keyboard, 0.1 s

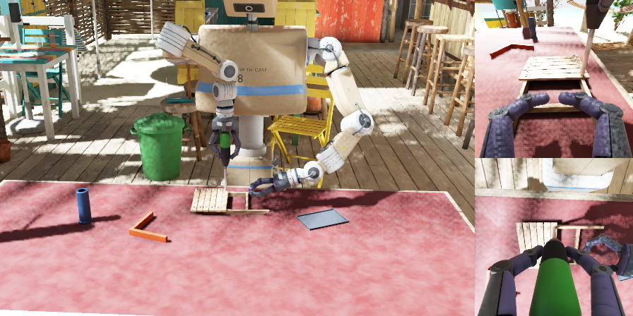R -40 667 1684, 1 100 -4, 100 -1 -6, 28, tips 0 -22 145, 0 23 146. L 44 775 1612, -94 34 2, 2 0 100, 12, tips 0 15 130, 0 -14 131. Base. Camera 828, 0 37 93, 100 0 0

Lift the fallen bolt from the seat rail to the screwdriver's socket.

R> x15
